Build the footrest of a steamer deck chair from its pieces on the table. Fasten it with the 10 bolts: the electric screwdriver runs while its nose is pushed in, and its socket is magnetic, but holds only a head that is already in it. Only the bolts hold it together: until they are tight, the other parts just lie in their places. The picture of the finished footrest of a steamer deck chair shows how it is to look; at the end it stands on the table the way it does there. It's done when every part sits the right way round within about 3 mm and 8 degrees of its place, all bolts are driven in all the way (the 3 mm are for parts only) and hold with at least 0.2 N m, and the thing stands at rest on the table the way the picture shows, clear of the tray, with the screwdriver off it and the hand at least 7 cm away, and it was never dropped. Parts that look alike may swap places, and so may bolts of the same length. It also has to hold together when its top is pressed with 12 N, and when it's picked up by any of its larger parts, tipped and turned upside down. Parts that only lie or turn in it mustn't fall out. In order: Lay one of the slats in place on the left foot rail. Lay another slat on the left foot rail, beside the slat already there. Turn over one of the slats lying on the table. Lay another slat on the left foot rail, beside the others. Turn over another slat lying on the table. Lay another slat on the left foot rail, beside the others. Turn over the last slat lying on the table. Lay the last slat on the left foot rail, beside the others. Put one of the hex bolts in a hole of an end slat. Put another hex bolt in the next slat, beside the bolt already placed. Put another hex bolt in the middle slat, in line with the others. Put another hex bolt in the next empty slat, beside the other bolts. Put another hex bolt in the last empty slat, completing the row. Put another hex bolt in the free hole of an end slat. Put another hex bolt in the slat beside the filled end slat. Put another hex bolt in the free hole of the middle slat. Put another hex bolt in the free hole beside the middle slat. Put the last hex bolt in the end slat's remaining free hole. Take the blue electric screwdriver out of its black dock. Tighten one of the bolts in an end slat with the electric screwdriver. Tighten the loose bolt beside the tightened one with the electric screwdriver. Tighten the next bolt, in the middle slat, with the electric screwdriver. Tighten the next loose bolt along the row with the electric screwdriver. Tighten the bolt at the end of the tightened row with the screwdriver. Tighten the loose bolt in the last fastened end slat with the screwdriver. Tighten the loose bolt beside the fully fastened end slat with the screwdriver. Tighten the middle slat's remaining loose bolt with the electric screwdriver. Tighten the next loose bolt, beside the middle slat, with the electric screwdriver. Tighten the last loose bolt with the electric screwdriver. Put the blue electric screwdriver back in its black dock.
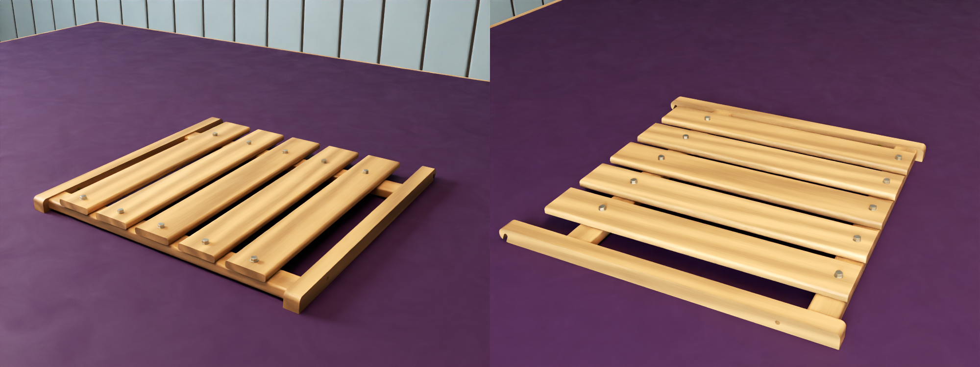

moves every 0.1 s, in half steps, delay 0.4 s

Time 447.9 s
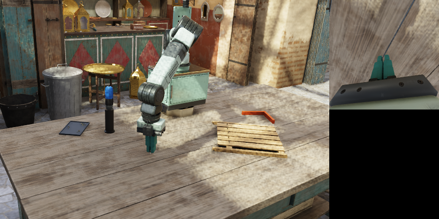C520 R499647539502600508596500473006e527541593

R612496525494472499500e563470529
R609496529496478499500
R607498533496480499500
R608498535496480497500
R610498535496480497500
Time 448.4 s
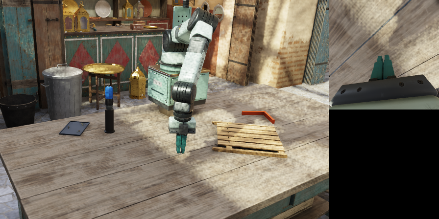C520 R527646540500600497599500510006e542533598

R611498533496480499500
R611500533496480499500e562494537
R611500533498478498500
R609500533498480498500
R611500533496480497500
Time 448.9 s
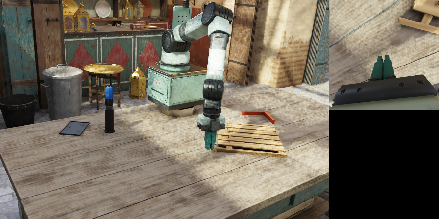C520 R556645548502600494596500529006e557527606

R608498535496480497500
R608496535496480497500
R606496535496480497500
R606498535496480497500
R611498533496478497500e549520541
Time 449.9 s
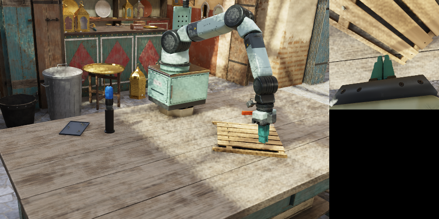C520 R613644566508599490578500562006e584529625

R529510508
R517510506
R506508501500498500500
R502506500
R498504500
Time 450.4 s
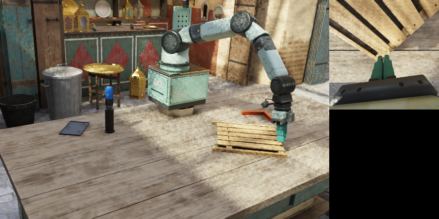C520 R632646571511599489570500571006e592535631

hold
hold
hold
hold
hold
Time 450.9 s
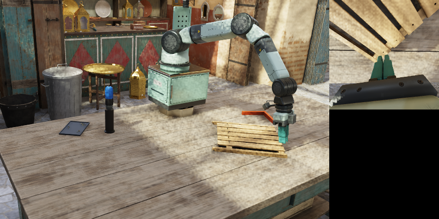C520 R633647572511599489570500572006e593537631

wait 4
R500502500
R498504502
R495506505
R493506505
R493506505
R495506505
R495506507
R495506507
R495506505
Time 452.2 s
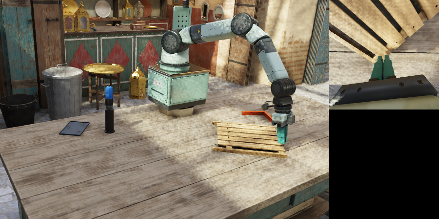C520 R633648573511599489570500572006e593537631

R497508504
R498510502
R500508500
R500506500
R500504500
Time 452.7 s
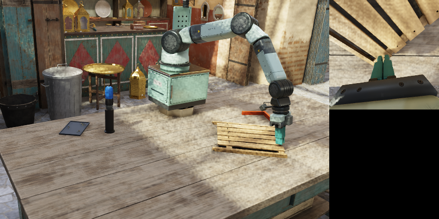C520 R631650574511599489570500572006e593536631

R500504500
hold
R500502500498500500500
R498502500496500497500
R498504500495500495500
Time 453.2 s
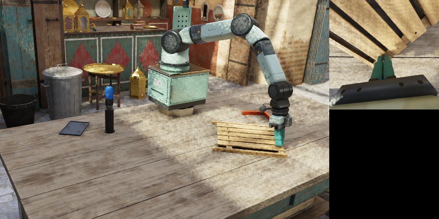C520 R631652574511599489570500572006e593538631

R500504500495500493500
R500504500495500493500
R500502500495500493500
R500502500495500495500
hold
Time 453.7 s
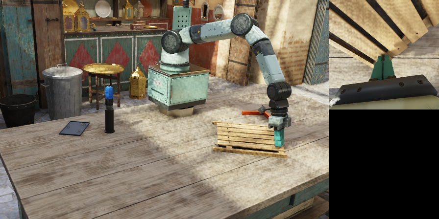C520 R631653574513598487570500572006e593537631

hold
hold
hold
hold
R500500498500500500518
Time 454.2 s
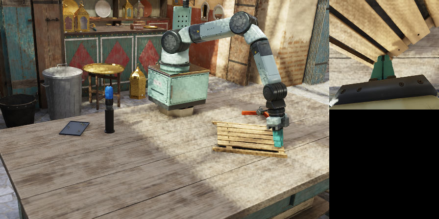C520 R631653575517597483570500572006e591535630

hold
hold
hold
hold
hold
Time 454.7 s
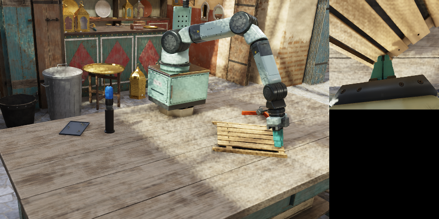C520 R631653574517597483570500572010e591535630

hold
hold
hold
hold
hold
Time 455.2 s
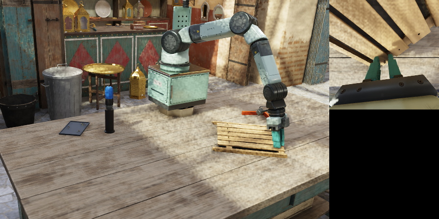C520 R631653574517597483570500572024e591535630

hold
hold
hold
hold
hold
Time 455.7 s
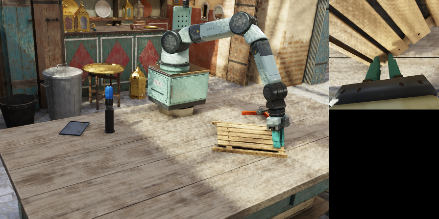C520 R631653574517597483570500572024e591535630

hold
hold
hold
hold
hold
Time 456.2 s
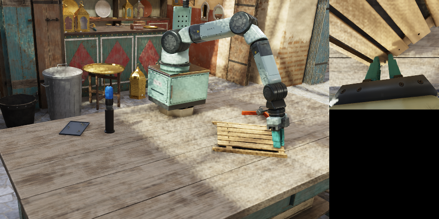C520 R631653574517597483570500572024e591535630

hold
hold
hold
hold
hold
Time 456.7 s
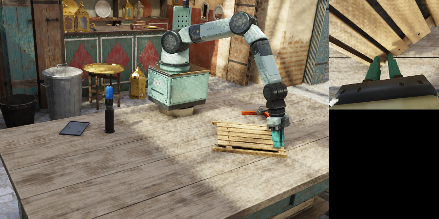C520 R631653574517597483570500572024e591535630

hold
hold
hold
hold
hold
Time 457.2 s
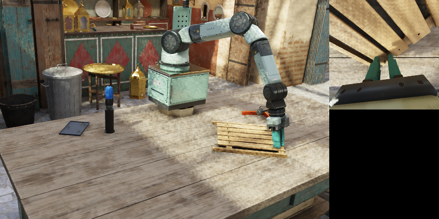C520 R631653574517597483570500572024e591535630

hold
hold
hold
hold
hold
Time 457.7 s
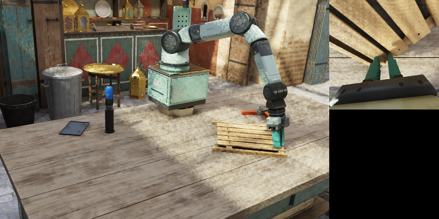C520 R631653574517597483570500572024e591535630

hold
hold
hold
hold
hold
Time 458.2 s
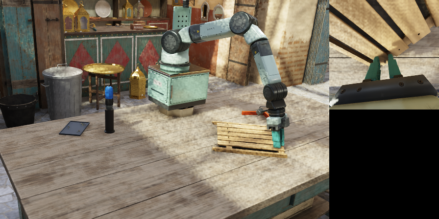C520 R631653574517597483570500572024e591535630

hold
hold
hold
hold
hold
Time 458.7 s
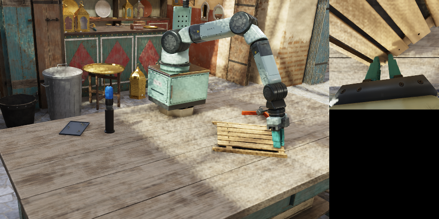C520 R631653574517597483570500572024e591535630

hold
hold
hold
hold
hold
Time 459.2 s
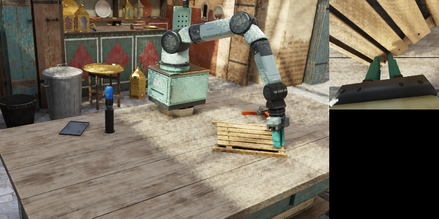C520 R631653574517597483570500572024e591535630

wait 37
R496490499
R492476499500502500500
R473468492500506500500
R450472483502510502512
R423482473504514503500
R405492469506518503500
R394498465505520505500
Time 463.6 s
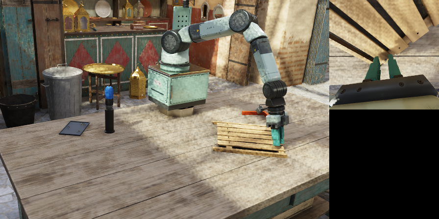C520 R630650574517597483570500571024e591533630

R390500465505522505500e460486468
R392500465504520503500
R390498465504520503500
R393498467506520503500
R391500467505522505500
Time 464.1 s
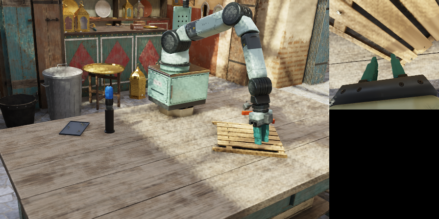C520 R607647567512598484580500560036e581526624

R395500468506522503500
R395500468506520503500
R391498467506520503500e456506470
R397500468506520503500
R394500465506522503500
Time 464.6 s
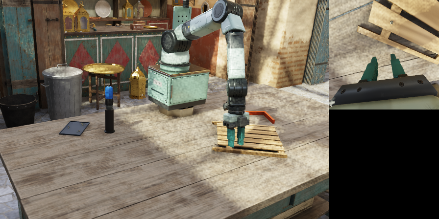C520 R579647558507599486590500543036e569523615

R390500465506522503500
R391500467506520501500
R390498465504520501500
R391500467506522501500
R393500467506522501500
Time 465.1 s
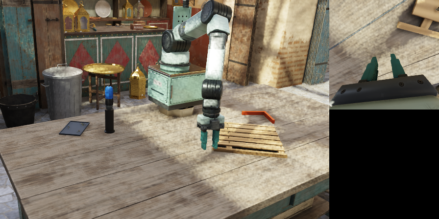C520 R550646549502600491597500526036e556524606

R393500471506524501500e453532475
R392502479508528501500
R392502491510534499500
R391500503512542500500
R399500518514548498500
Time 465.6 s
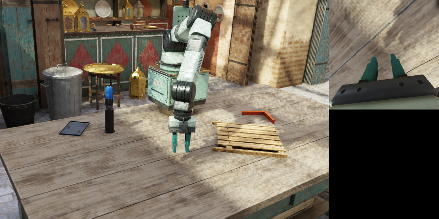C520 R522646540501600496600500506036e541530599

R409500532517550496500
R419500543517552492500
R426502552517554492500
R436502554515554490500
R440500554516552488500
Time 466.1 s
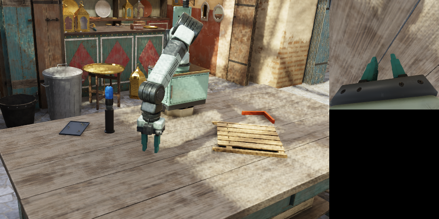C520 R494646541502600507595500470036e527538594

R440500554514552486500
R442500555512554486500
R444500553510552485500e438508510
R444500553510552485500
R443502551508552483500
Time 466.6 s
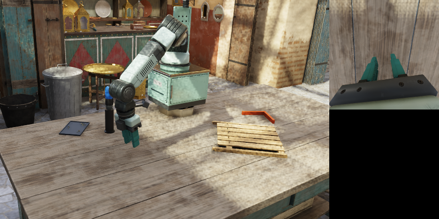C520 R476647555517597517570500429036e512541593

R441500548506554483500
R441500546504552482500
R439500548502554482500
R439500546498552482500
R439498546499552480500
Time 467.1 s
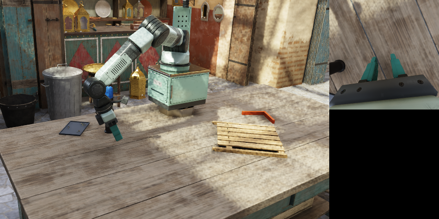C520 R461647569538592512529500404036e494543596

R437498546496554481500
R439498544494552483500e434508543
R437498546494554483500
R437500546492552483500
R435498546490552485500
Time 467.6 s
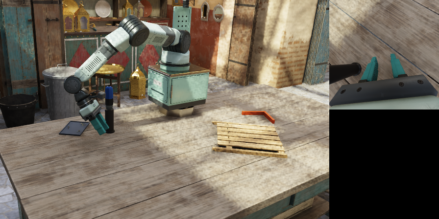C520 R445646581554583490481500402036e474544605

R434498543488552484500
R432496541488552486500
R432498543487552488500
R427498547485554490500
R429498545483552492500e460508559
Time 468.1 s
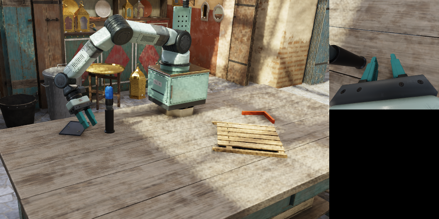C520 R428646593553573457437500422036e456545619

R431500545483552494500
R440502538484544496500
R449508533488536496500
R460516525490528497500
R478520513494516499500
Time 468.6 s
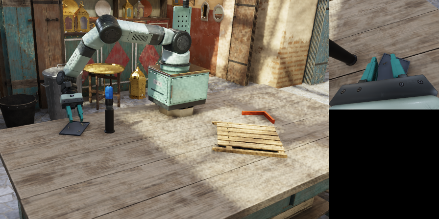C520 R410645605532560427408500460036e443547636

R489520507498508500500
R498516500
R500512500
hold
hold
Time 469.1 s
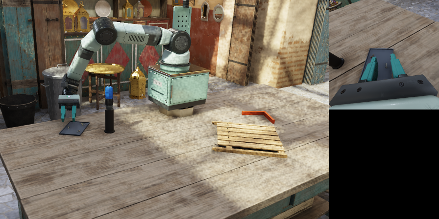C520 R400649611513553416401500484036e437551646

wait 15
R500502500500500500472
R500504498500502500500
R500508498
R501508496500502500500
R501510496500502500500
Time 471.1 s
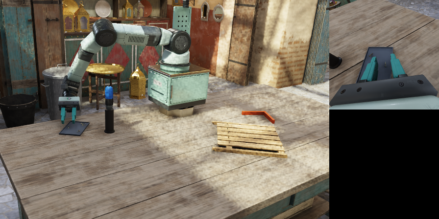C520 R400651611513553416401500485036e437553646

R501510496
R501510496
R501508496
R501508496
R503508496
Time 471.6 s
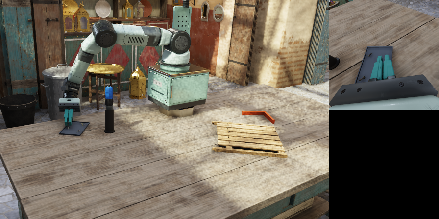C520 R400653610511553416401500487006e437554646

R503506496
R500506498
R500506498
R500506500
R500500500
